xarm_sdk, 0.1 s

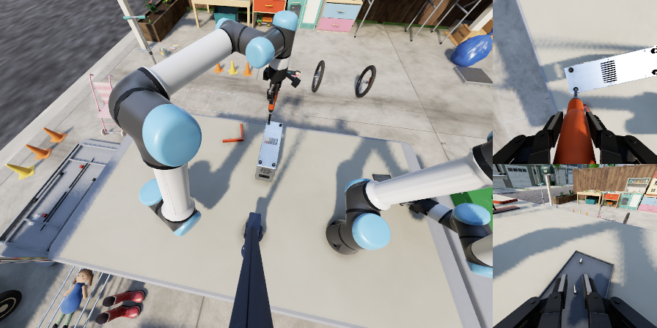R 330 -689 46, 71 53 -47, 59 -80 0, 23. L 548 2 338, 0 -1 -100, -96 27 -1, 42. Camera -95 12 846, 48 9 -87, 18 -98 0
right.set_servo_cartesian([330.0, -688.7, 45.7, -179.4, -62.2, 35.9])
right.set_gripper_position(225)
left.set_servo_cartesian([548.5, 1.6, 337.7, -179.6, -0.7, -105.8])
left.set_gripper_position(418)

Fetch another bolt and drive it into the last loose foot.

right.set_servo_cartesian([329.5, -687.6, 38.0, -179.7, -62.0, 36.2])
left.set_servo_cartesian([548.4, 1.6, 338.7, -179.7, -0.6, -105.8])
left.set_gripper_position(324)
